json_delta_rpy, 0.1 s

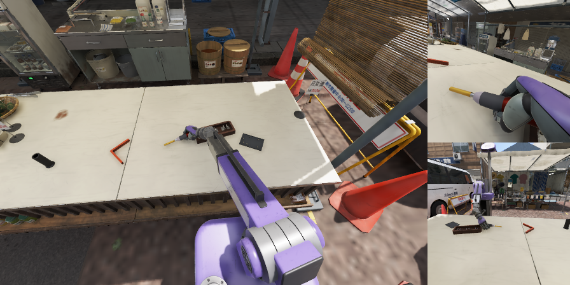R 710 294 790, 0 53 -85, 89 38 24, 3, tips 13 42 119, 21 63 123, 4 57 122, -12 56 120, -27 58 108. Base. Head -5 54. Camera 29 166 1653, 58 -5 -81, -9 -100 0

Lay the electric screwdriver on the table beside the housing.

{"arm": {"position": {"x": -0.2, "y": -0.9, "z": -2.1}, "grip": 0.00}}
